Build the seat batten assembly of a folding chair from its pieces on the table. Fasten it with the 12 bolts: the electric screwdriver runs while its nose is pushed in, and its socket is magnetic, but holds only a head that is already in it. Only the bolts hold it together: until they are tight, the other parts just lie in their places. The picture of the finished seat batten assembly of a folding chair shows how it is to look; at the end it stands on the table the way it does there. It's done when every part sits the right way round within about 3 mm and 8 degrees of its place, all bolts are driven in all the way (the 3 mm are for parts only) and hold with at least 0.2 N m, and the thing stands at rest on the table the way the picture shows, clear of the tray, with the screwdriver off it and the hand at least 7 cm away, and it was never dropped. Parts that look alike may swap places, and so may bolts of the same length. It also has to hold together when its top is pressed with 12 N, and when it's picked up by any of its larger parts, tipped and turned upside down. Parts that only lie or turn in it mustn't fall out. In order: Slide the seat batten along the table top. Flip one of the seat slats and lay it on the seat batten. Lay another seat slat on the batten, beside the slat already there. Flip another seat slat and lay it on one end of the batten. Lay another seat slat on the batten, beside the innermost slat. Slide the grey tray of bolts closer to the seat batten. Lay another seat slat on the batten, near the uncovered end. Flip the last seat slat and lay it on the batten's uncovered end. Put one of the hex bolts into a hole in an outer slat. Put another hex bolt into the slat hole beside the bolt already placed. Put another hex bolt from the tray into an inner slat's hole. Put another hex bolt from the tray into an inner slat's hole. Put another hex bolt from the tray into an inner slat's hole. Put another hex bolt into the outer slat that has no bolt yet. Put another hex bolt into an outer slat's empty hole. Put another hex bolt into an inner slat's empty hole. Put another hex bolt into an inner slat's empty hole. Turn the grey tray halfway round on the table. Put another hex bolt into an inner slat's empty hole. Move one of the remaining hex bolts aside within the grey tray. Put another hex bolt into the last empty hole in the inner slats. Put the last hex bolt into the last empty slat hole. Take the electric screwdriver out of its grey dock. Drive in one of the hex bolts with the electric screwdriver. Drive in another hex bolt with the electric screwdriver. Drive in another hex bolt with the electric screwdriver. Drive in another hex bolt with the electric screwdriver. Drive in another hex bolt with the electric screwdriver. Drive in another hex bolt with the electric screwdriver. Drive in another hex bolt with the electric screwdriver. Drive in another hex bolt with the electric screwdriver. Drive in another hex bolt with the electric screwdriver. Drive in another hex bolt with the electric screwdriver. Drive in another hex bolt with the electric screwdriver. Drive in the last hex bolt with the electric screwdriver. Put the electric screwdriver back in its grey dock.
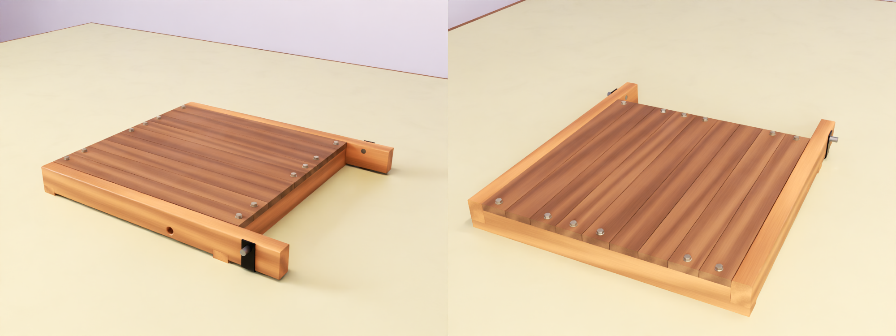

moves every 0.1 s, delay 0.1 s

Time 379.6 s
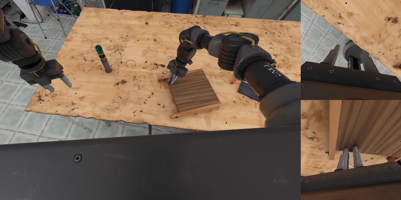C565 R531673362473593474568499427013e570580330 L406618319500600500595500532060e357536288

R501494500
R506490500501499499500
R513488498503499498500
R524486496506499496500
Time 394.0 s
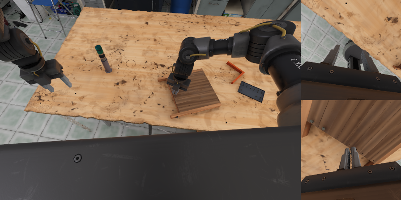C565 R535668340498600496589500455006e588571329 L406618319500600500595500532060e357536288

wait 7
R500501501
R500502502
R501504503
R501504503
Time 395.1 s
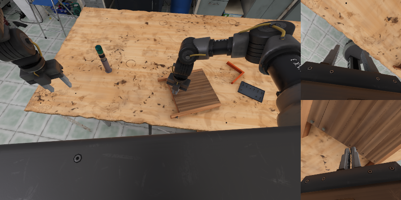C565 R535668341498600496589500455006e588571329 L406618319500600500595500532060e357536288

R501504504
R500504504
R500504503
R501504502
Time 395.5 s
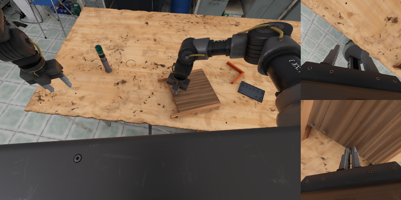C565 R535670342498600496589500455006e587572329 L406618319500600500595500532060e357536288

R501504502
R500504501
R500500500
hold
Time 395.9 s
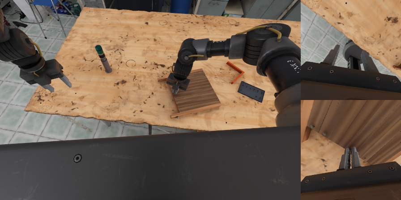C565 R535671343498600496589500455006e587573329 L406618319500600500595500532060e357536289

hold
hold
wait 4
R500501499
R500501499501500500500
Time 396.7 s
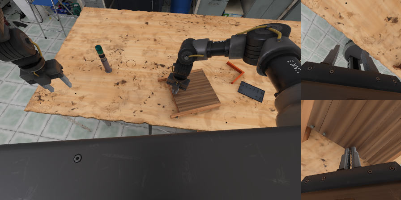C565 R535671343498600496589500455006e587573329 L406618319500600500595500532060e357536288

R500502498
R500503497
hold
R499503497
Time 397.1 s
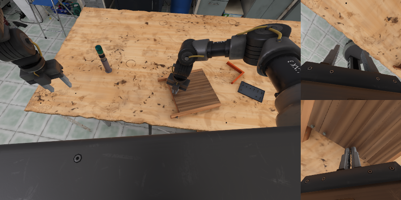C565 R535671343498600498589500455006e587573329 L406618319500600500595500532060e357536288

hold
R499503496
R500504496496500502500
R500504497492500504500
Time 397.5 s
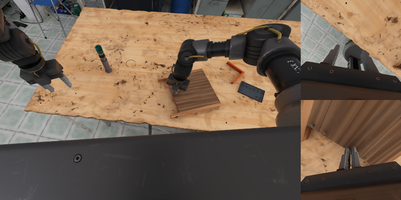C565 R535672342498600497589500455006e588573329 L406618319500600500595500532060e357536289

R500502499488500506500
R500502499484500508500
R500503500483500508500
R499502500484500508500
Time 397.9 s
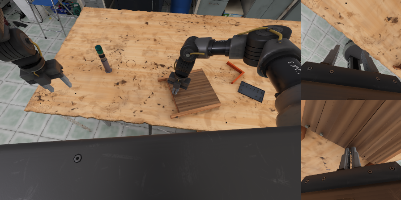C565 R535672342490598482589500455006e588574329 L406618319500600500595500532060e356536288

R499501500489500505500
hold
hold
R499500499500500501500
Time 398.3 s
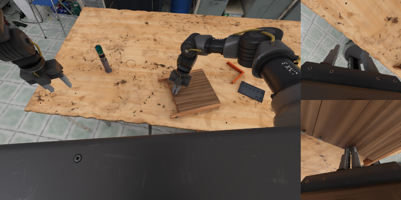C565 R535672343483593467589500455006e584575329 L406618319500600500595500532060e357536288

hold
hold
hold
R499501499
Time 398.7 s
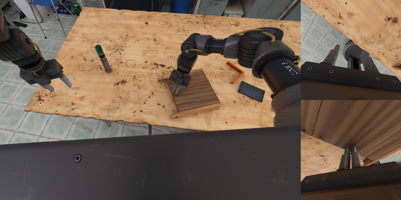C565 R535672343483593466589500455006e585575329 L406618319500600500595500532060e356536288

R499502499
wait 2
R499501499
R499501499500500500514
R499500499500500500507
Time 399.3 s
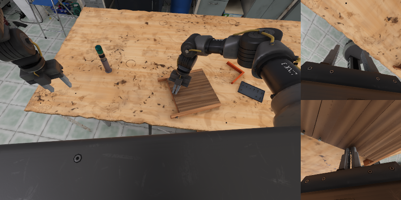C565 R535673343483593467589500455006e584576329 L406618319500600500595500532060e356536288

R499500499
hold
hold
hold
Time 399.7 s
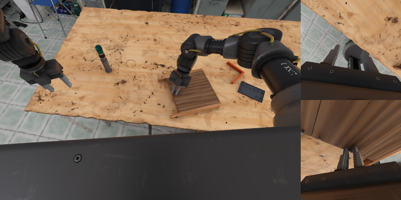C565 R535673343483593466589500455013e584576329 L406618319500600500595500532060e357536288

hold
hold
hold
hold
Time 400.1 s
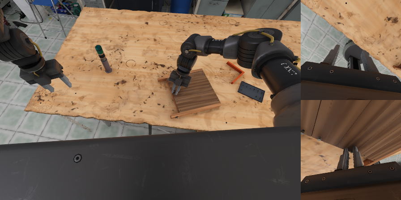C565 R535673343483593466589500455013e584576329 L406618319500600500595500532060e357536288

hold
hold
hold
hold
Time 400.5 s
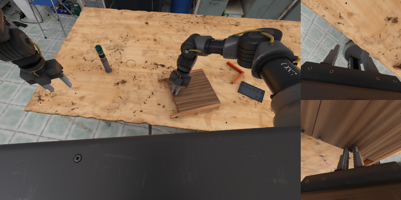C565 R535673343483593466589500455013e584576329 L406618319500600500595500532060e357536288

hold
hold
hold
hold
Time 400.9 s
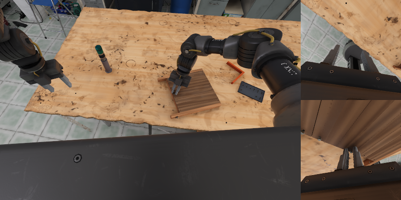C565 R535673343483593467589500455013e584576329 L406618319500600500595500532060e357536288

hold
hold
hold
hold
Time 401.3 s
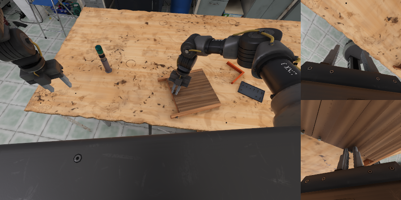C565 R535673343483593467589500455013e584576329 L406618319500600500595500532060e357536288

hold
hold
hold
hold
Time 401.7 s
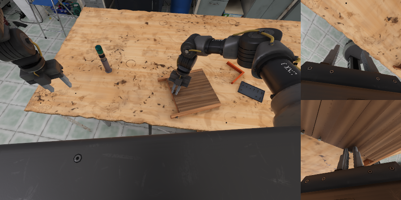C565 R535673343483593466589500455013e584576329 L406618319500600500595500532060e357536288

hold
hold
hold
R500498500
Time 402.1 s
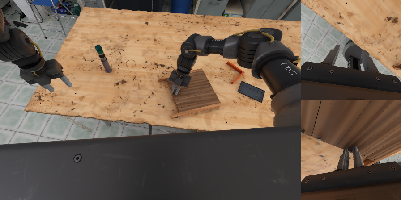C565 R535673343483593466589500455013e584576329 L406618319500600500595500532060e357536288

R501494499
R506490500502500499500
R514488500503500498500
R525486500505501497500
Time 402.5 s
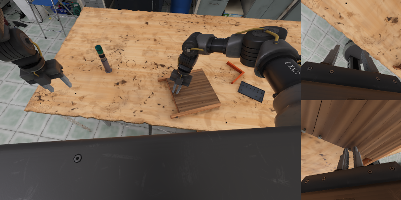C565 R538670342484594469589500455013e588573329 L406618319500600500595500532060e357536288

R536486499508501495500
R545490499511501493500
R550493499512502492500
R552495499512502492500e541486483
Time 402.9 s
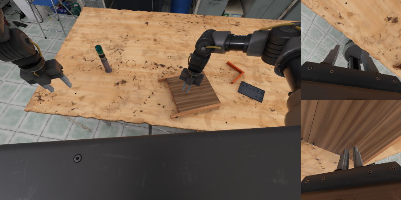C565 R555665342492598483588499452013e605568324 L406618319500600500595500532060e356536288

R553495498513502492500
R554495498513502492500
R554495499513502492500
R554496500513502492500
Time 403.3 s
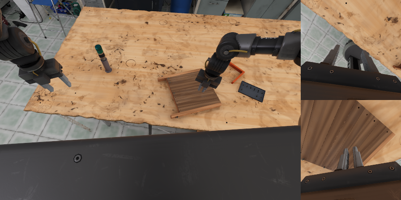C565 R578662342503600502586498450013e621563314 L406617319500600500595500532060e357535288

R555497500513502491500
R554499499513502491500e530494472
R554501498513502492500
R555503497513502492500
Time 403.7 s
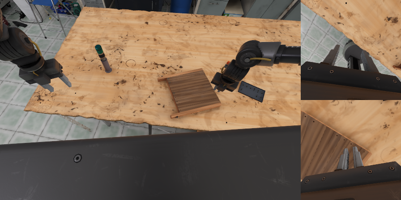C565 R598662341515597518585497447013e631562305 L406618319500600500595500532060e356536288

R556505497513502491500
R554505498514502491500
R552505499514502492500
R552505498514502492500e520499463
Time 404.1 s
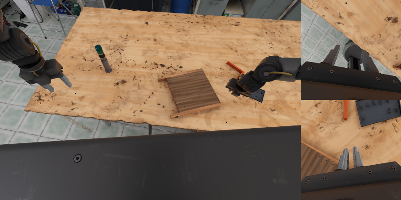C565 R623665340528589537582497443013e645562286 L406618319500600500595500532060e356536288

R552505498514502492505
R553507498513502492500
R553510497513502492509
R551512497513501492500
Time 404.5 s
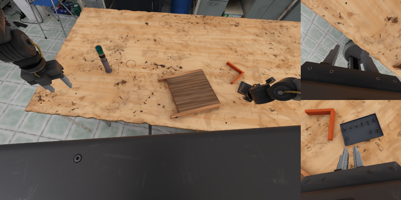C565 R645669339540576551580498440022e650564274 L406619319500600500595500532060e357536289

R548513498513501492505
R540513499511501494500
R528512500508500496500e497518497
R516510500505500497500
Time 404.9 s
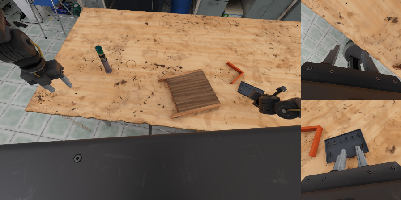C565 R662674338547564560579500439027e650570271 L406619319500600500595500532060e356536288

R508508500503500498500
R502504501
R500502501501500500504
hold
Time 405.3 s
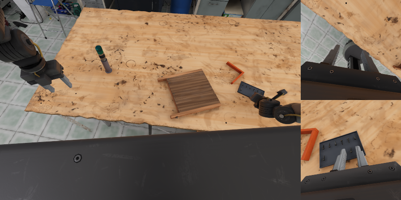C565 R664676338548562562579500438027e649573271 L406619319500600500595500532060e356536288

hold
R500500500500500500497
hold
hold
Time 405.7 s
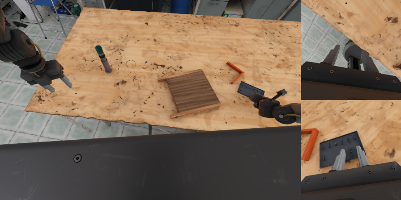C565 R664676338548562562579500438030e649573272 L406619319500600500595500532060e356536289

hold
hold
hold
hold
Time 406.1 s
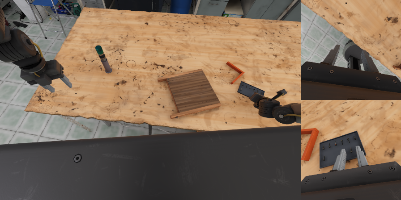C565 R664676338548562562579500438028e649573272 L406619319500600500595500532060e357536289

hold
hold
hold
hold
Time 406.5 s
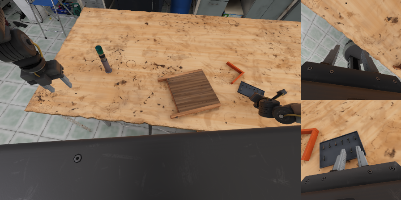C565 R664676338548562562579500438028e649573272 L406619319500600500595500532060e357536289

hold
hold
hold
hold
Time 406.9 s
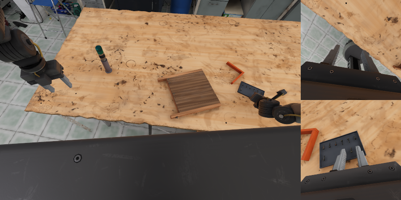C565 R664676338548562562579500438028e649573272 L406619319500600500595500532060e357536289

hold
hold
hold
hold
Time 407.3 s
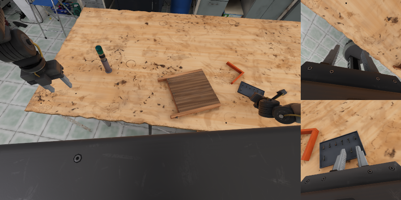C565 R664676338548562562579500438028e649573272 L406619319500600500595500532060e356536289

R500500500500499500484
R501501502
R502502503500498500500
R502502504500498500500
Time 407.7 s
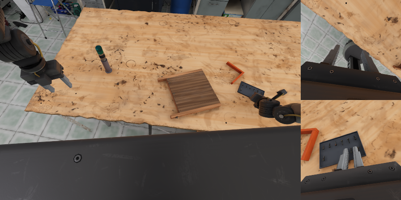C565 R665676339547562563580500440012e649573272 L406619319500600500595500532060e357536289

R503502504500498500500
R502502504500498500500
R502502503500498500500
R502503501
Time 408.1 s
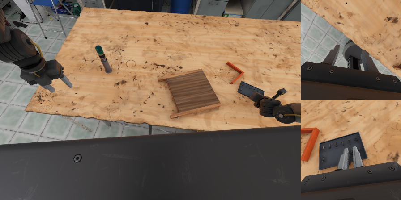C565 R665677341546562564581500442012e649574272 L406619319500600500595500532060e356536289

R501504500
R500505499
R500504500
R500504500
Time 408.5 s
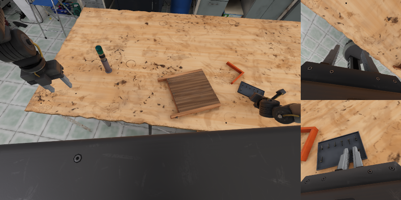C565 R666679341545562564582500442012e648575273 L406619319500600500595500532060e356536289

R500504500
R500505500
R500504500
R500500500
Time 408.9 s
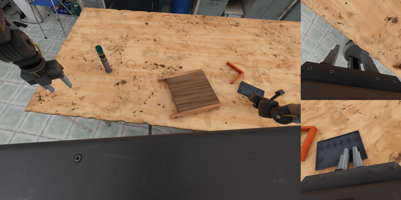C565 R666680341546561565582500442012e648577274 L406619319500600500595500532060e357536289

hold
hold
hold
R500500499
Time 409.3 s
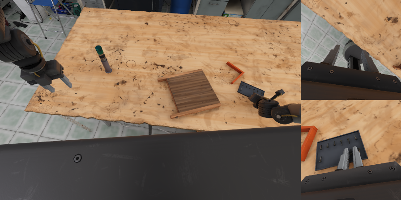C565 R666680341545562564582500442012e647576274 L406619319500600500595500532060e356536289

hold
R500500500500500500488
R501500500
hold
hold
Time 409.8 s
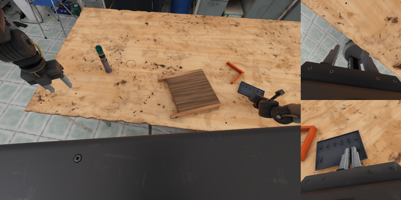C565 R666680341545562564582500442006e647576273 L406619319500600500595500532060e357536289

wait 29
R499499500
R499496500
R495491500499499501500
R488485499498499503500
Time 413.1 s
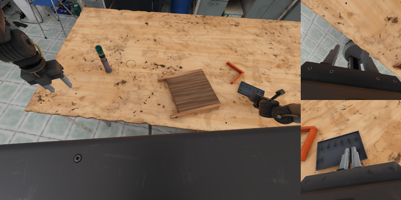C565 R665678341545562564582500443006e648575272 L406619319500600500595500532060e356536288

R479480499497498506500
R468476499495497509500
R458475500493497511500
R452476500492497513500
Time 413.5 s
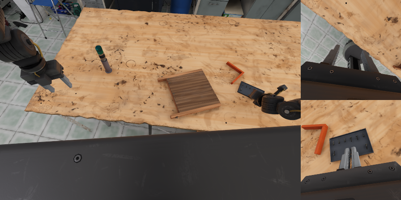C565 R653669340535571561583506445006e652566268 L406619319500600500595500532060e356536289

R449477500492496514500
R448478499492495514500
R446479499491495514500
R444481498491496515500
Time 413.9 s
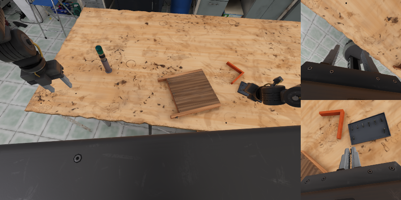C565 R632660340517582554585516449006e654560266 L406619319500600500595500532060e357536289

R441485497490496515500e496494516
R439489496490496515500
R440492496490496514500
R443494495490496511500e489501530
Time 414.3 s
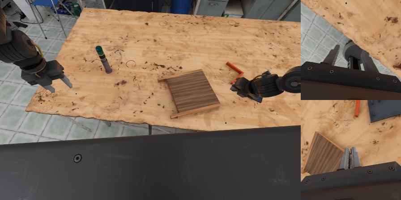C565 R608655339496590543583527451006e651559273 L406619319500600500595500532060e357536289

R444495495490496508500
R446497496490496504500
R446500497489497500500
R445503496489497498500
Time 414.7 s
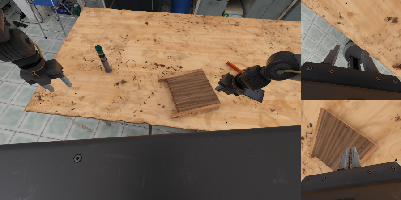C565 R588653337488594532583527452006e646559285 L406618319500600500595500532060e356536289

R446505495490497496500e454503558
R448508494490497496500
R448511495490497496500
R448515495489498496500
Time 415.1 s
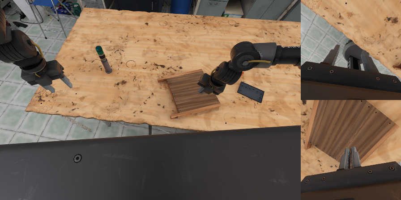C565 R563657335492599515587514452006e623563312 L406619319500600500595500532060e357536289

R447516496490498496500
R450517496491497497500e441512532
R455517497492497497500
R465515499494498498500
